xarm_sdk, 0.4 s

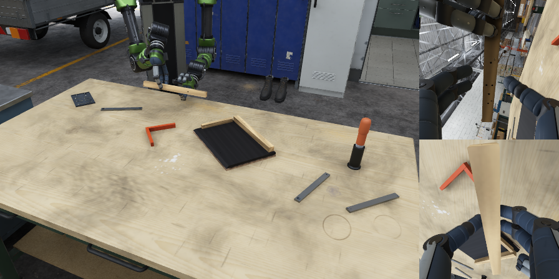R 616 -137 180, 31 4 -95, -84 49 -25, 16, tips 0 -14 145, 12 19 146, -12 19 146. L 613 -50 155, 83 -48 28, 22 -17 -96, 41, tips 0 28 143, 12 -30 145, -12 -31 146. Base. Camera 2001 -327 764, -81 24 -53, 28 96 0
right.set_servo_cartesian([615.8, -137.4, 180.0, -165.2, 10.7, -117.6])
right.set_gripper_position(107)
right.move_thumb(0.0, -14.2, 144.7)
right.move_index(11.5, 18.8, 145.8)
right.move_middle(-11.5, 18.9, 146.4)
left.set_servo_cartesian([612.8, -50.4, 155.3, -73.8, -2.1, -120.9])
left.set_gripper_position(279)
left.move_thumb(0.0, 28.1, 143.4)
left.move_index(11.5, -30.3, 145.4)
left.move_middle(-11.5, -30.6, 145.6)
base.move(0.0, 0.0, 0.0)

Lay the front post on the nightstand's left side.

right.set_servo_cartesian([615.7, -137.3, 180.3, -165.2, 10.7, -117.6])
right.set_gripper_position(8)
right.move_thumb(0.0, 4.9, 135.8)
right.move_index(11.5, 1.5, 139.5)
right.move_middle(-11.5, -0.6, 138.5)
left.set_servo_cartesian([641.6, -65.9, 163.6, -73.0, -3.9, -121.9])
left.set_gripper_position(270)
left.move_thumb(0.0, 29.3, 145.0)
left.move_index(11.5, -28.7, 146.2)
left.move_middle(-11.5, -28.0, 146.3)
